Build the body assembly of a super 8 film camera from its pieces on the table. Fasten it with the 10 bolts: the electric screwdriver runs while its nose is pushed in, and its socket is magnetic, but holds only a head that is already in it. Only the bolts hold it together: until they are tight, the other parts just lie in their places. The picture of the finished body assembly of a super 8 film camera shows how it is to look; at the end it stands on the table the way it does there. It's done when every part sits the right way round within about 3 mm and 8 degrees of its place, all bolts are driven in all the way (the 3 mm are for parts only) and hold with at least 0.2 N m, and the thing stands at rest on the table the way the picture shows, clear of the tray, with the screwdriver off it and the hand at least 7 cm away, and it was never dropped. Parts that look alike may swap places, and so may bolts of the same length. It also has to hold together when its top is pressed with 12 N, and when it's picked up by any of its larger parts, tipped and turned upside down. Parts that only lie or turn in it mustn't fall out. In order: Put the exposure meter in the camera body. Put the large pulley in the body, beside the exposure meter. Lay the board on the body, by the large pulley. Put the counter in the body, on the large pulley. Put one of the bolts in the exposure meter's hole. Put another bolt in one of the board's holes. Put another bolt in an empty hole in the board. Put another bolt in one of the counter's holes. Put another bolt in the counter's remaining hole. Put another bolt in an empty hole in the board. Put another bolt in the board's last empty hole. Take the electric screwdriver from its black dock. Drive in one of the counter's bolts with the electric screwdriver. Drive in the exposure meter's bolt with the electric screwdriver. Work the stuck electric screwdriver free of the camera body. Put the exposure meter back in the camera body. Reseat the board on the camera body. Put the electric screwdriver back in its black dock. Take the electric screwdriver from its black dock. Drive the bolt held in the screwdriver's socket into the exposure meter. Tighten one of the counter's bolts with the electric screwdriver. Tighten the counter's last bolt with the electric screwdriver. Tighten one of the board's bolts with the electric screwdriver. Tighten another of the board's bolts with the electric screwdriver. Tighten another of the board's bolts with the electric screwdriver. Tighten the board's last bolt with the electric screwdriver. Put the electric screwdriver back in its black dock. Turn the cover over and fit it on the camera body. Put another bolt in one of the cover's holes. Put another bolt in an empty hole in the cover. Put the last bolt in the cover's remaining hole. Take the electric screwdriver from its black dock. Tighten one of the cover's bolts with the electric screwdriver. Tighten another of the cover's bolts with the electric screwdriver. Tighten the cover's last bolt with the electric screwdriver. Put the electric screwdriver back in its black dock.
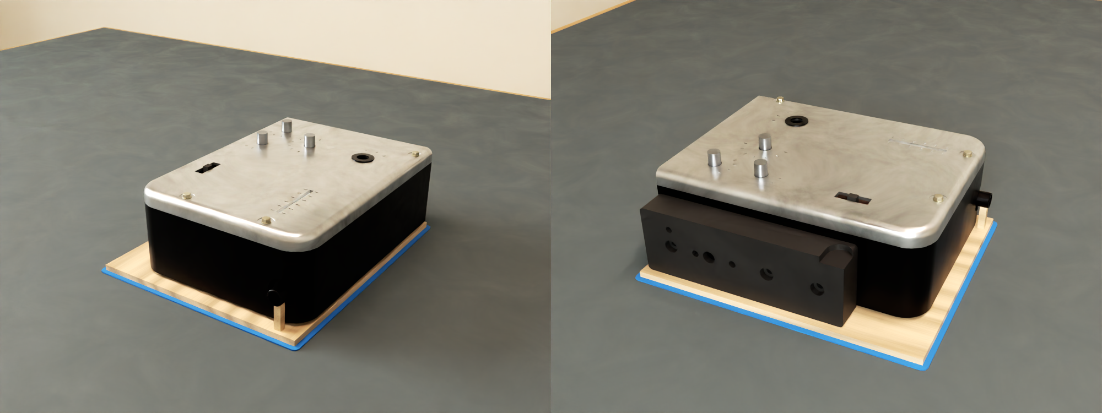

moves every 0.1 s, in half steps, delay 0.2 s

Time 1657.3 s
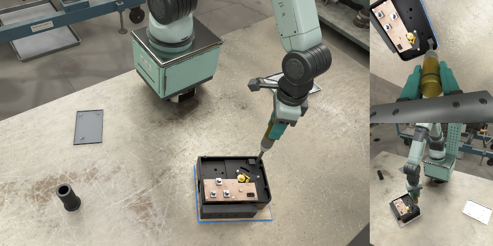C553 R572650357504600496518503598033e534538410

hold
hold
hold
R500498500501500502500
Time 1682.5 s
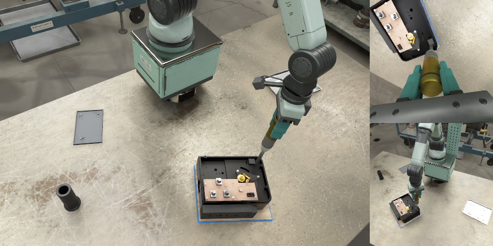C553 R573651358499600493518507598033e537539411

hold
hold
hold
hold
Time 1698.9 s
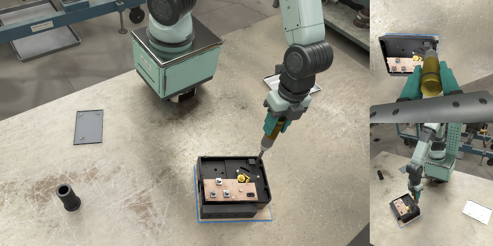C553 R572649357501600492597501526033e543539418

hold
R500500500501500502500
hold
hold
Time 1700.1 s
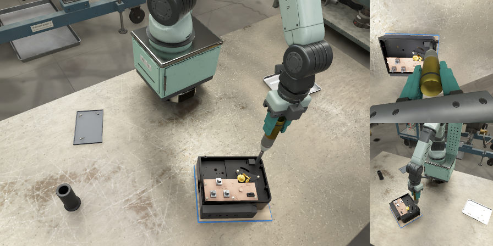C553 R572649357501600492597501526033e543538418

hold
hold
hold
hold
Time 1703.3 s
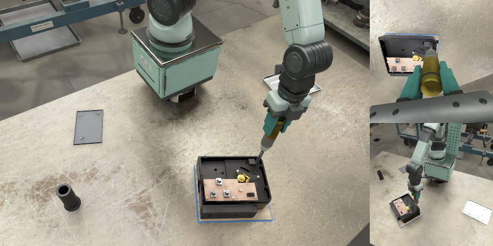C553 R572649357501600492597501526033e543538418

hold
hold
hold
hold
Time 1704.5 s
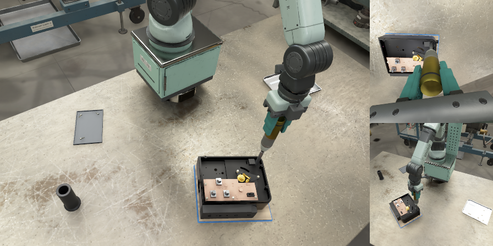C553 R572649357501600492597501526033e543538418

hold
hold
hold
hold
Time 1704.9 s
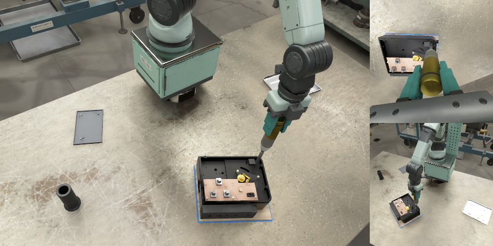C553 R572649357501600492597501526033e543538418

hold
hold
hold
hold
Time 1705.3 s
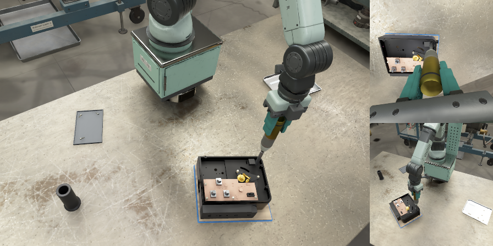C553 R572649357501600492597501526033e543538418

hold
hold
hold
hold
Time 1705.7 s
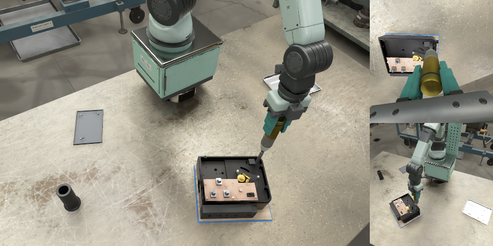C553 R572649358501600492597501526033e543538418

hold
hold
hold
hold
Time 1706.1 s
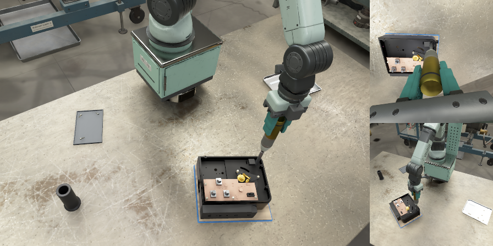C553 R572649357501600492597501526033e543538418

hold
hold
hold
hold
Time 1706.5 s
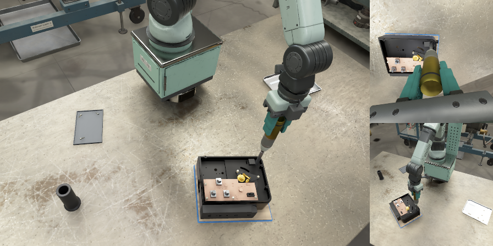C553 R572649357501600492597501526033e543538418

hold
hold
hold
hold
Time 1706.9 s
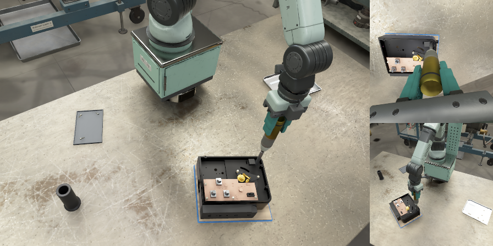C553 R572649357501600492597501526033e543538418

hold
hold
hold
hold
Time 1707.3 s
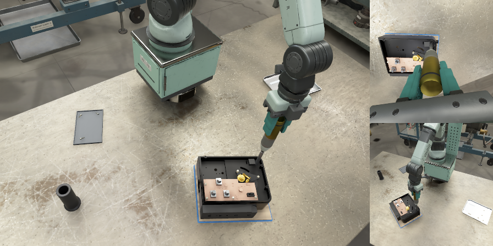C553 R572649357501600492597501526033e543538418

hold
hold
hold
hold
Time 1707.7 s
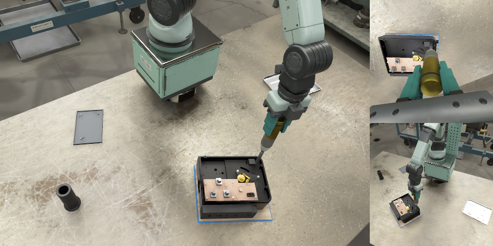C553 R572649357501600492597501526033e543538418

hold
hold
hold
hold
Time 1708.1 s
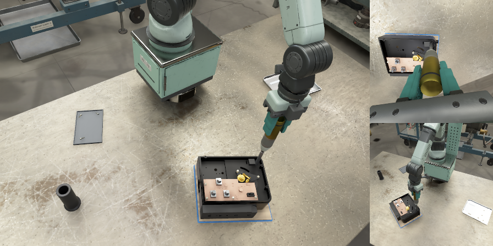C553 R572649357501600492597501526033e543538418

hold
hold
hold
hold
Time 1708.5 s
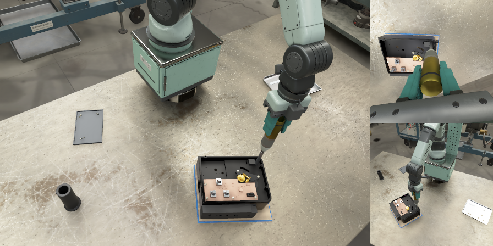C553 R572649358501600492597501526033e543538418

hold
hold
hold
hold
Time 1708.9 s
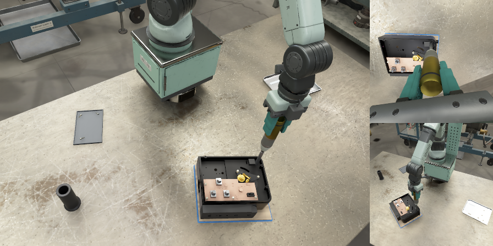C553 R572649357501600492597501526033e543538418

hold
hold
hold
R500502500
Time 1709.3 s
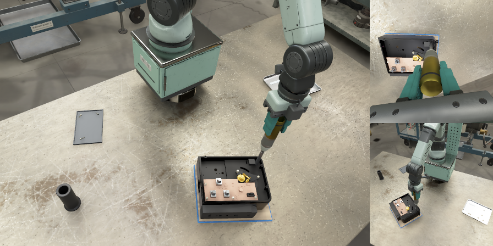C553 R572649357501600492597501526033e543538418

R499504498503500501500
R499508498
R497512499502500499500
R497512499
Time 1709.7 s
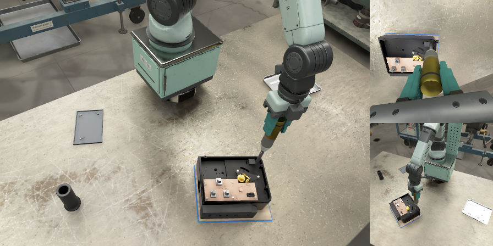C553 R572649357501600492597501526033e543539418

hold
hold
hold
hold
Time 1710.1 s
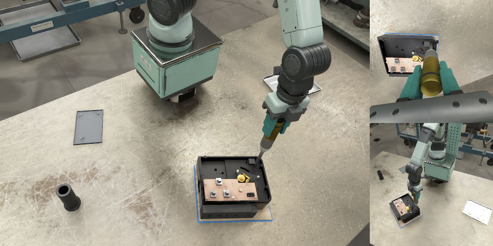C553 R571650357502600492596500526033e543539417

hold
hold
hold
hold
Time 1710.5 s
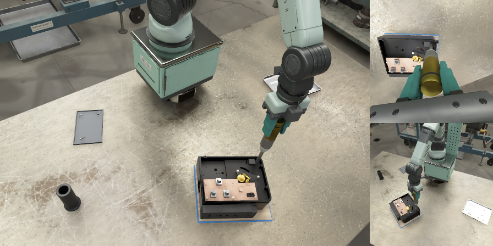C553 R571650357502600492597500526033e543539417

R498508501
hold
hold
R497510499502500499500
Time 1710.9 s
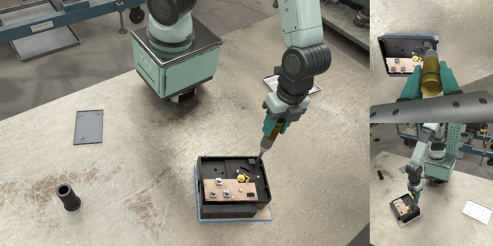C553 R571650357502600492597500526033e543539417

R497512499
R496514500501500497500
R494518501500500496500
hold
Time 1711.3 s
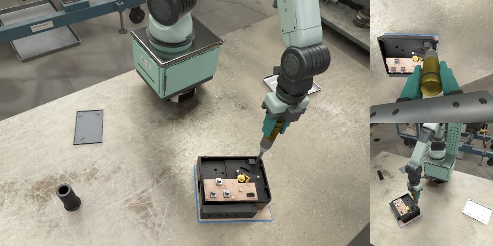C553 R571650357502600492597500526033e542539417

hold
R498520501
hold
hold
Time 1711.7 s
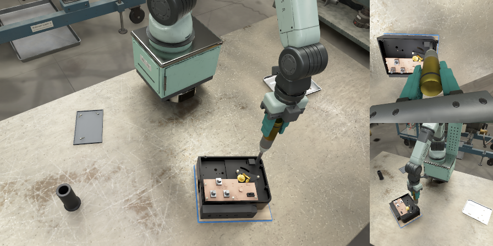C553 R571650357504600492597499526033e541538417

hold
hold
hold
hold
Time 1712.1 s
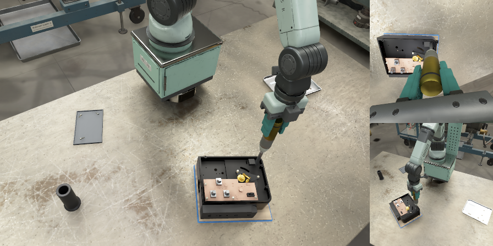C553 R571650357504600492597499526033e541538417

hold
hold
R496518500500500496500
R493518500501500494500
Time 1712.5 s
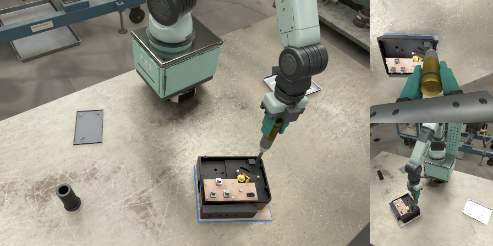C553 R571650357504600492597499526033e541538417

R493518500501500494500
R494518501503500493500
hold
R496518500501500494500
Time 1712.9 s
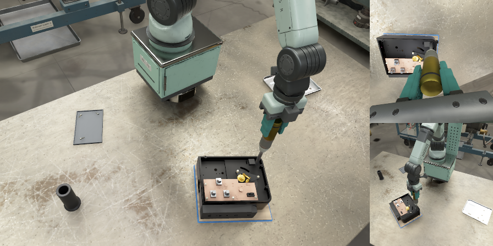C553 R570650357505600493596497526033e540538416

hold
hold
hold
hold
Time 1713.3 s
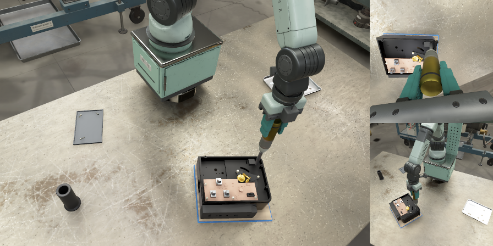C553 R570650357505600493596497526033e540538416

hold
R497518502
hold
hold
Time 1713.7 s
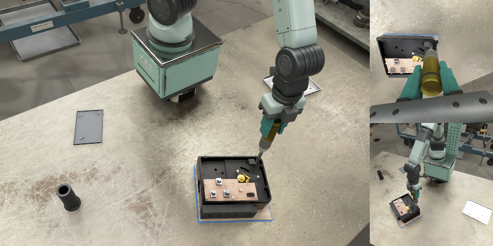C553 R570650357505600493596497526033e540538416

hold
R495518503500500493500
R493518504499500491500
R493518504499500491500
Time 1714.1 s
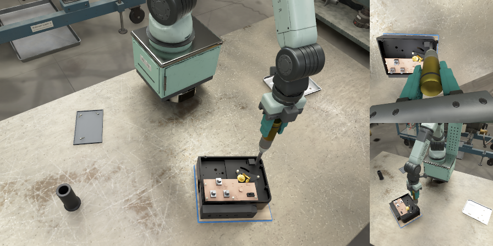C553 R570650357506600493596497526033e540538416

hold
hold
hold
hold
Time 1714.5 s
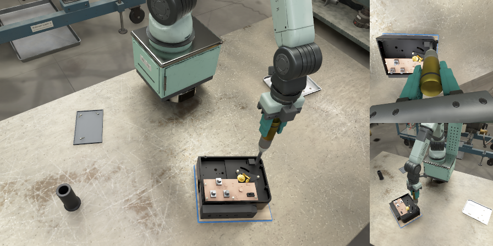C553 R569650357506599492596496526033e539537416

hold
hold
hold
hold
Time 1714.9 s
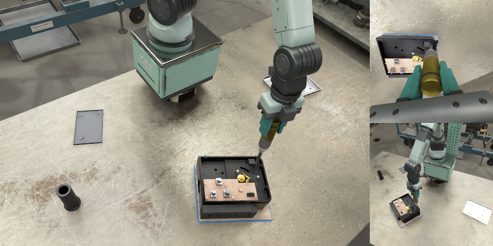C553 R569650357506599492596496526033e539537416

hold
hold
R496518500
R496520500501500490500
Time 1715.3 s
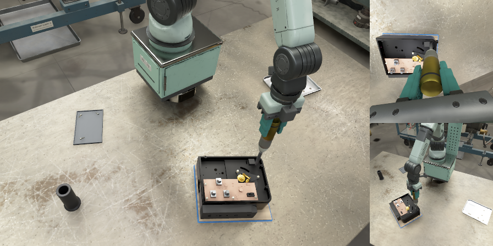C553 R569650357506599492596496526033e539537416

R494520499503502489500
R494522499
R497522499503500489500
hold
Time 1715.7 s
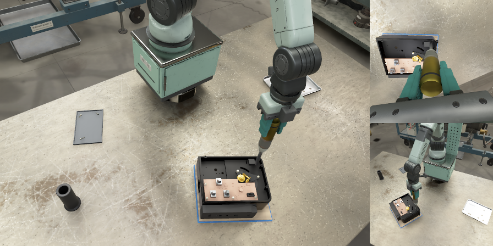C553 R569650357507599492596495526033e539537416

hold
hold
hold
hold
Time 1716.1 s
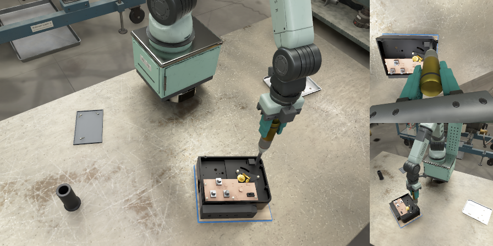C553 R569650357507599493597495526033e539537415

hold
hold
hold
hold
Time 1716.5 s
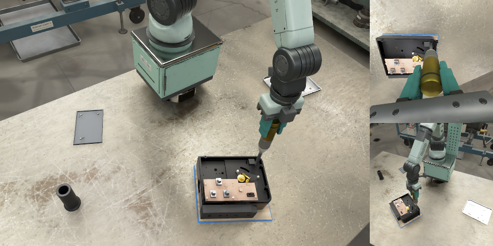C553 R569650357507599493597495526033e539537415

R496522500
R494520501502500487500
R492520503503500486500
R492518503502500485500
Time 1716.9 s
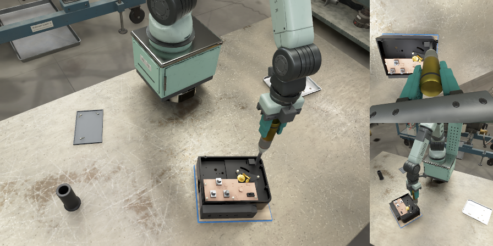C553 R569650357507599493596495526033e539537415

hold
hold
hold
hold
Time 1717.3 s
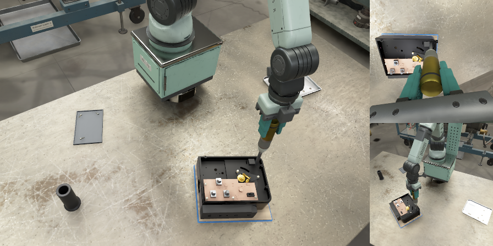C553 R569650357508599493596494526033e538537415

hold
hold
hold
hold
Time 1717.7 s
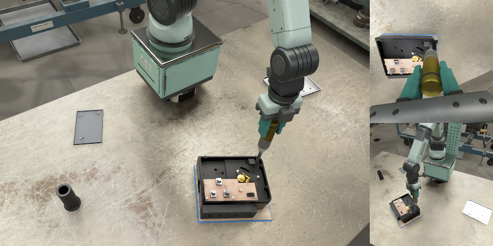C553 R569650357509599493596494526034e538537415

hold
hold
hold
R496520500504500488500
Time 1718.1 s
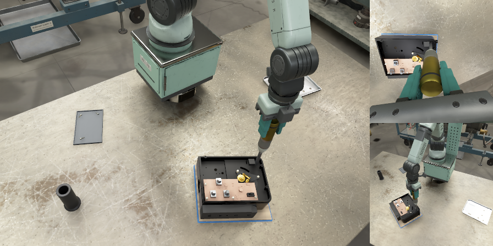C553 R569650357509599493596493526034e538537415

hold
R497520499504500488500
hold
hold
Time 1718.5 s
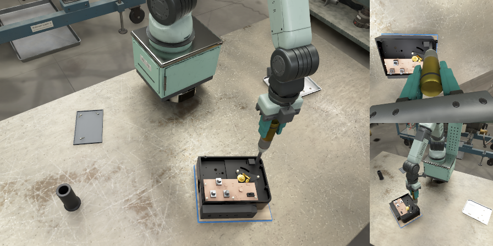C553 R569650356509599493596493526034e538537415

R497520502504500488500
hold
hold
hold
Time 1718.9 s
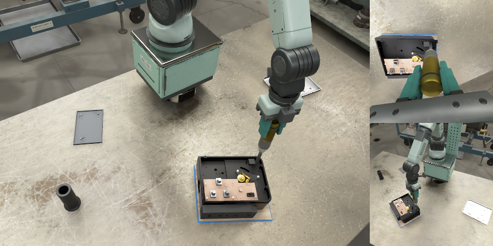C553 R569650356508599493596494526034e538537415

hold
hold
hold
hold
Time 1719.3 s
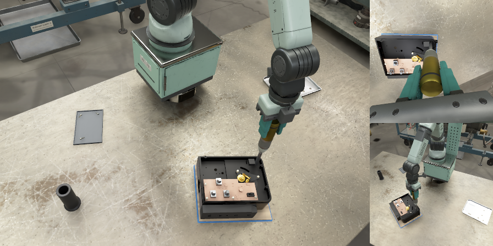C553 R569650356508599493596493526034e538537415

hold
R494522501503500486500
R494522501502500485500
R492522503501500483500
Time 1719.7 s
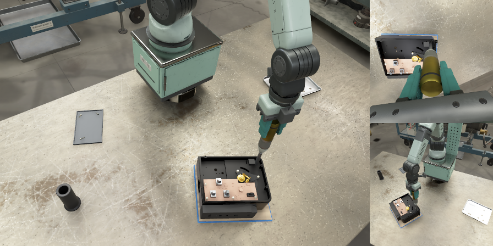C553 R569650356508599493596493526034e538537415

R492522503501500483500
R492522503
hold
hold
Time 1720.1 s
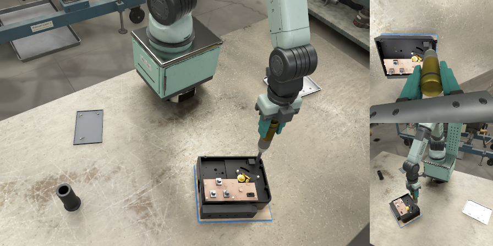C553 R569650357510599493596492526034e537537415

hold
hold
hold
hold
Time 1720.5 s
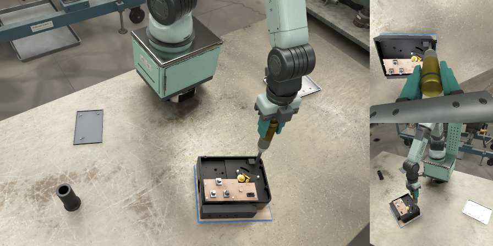C553 R568650357511599492596491526034e537537415

hold
hold
hold
hold
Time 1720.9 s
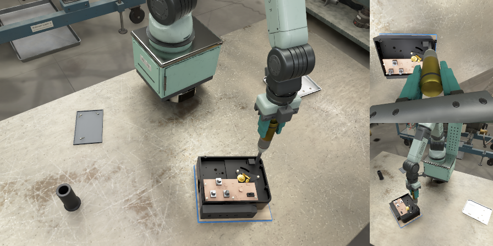C553 R569651357511599492596491526034e537537415

hold
hold
hold
hold
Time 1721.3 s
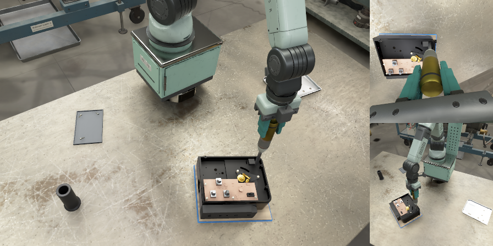C553 R569651357511599492596491526035e536537415

hold
hold
hold
hold
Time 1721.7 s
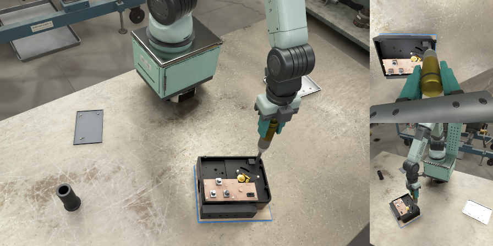C553 R569651357511599492596491526035e536537415

hold
hold
hold
hold
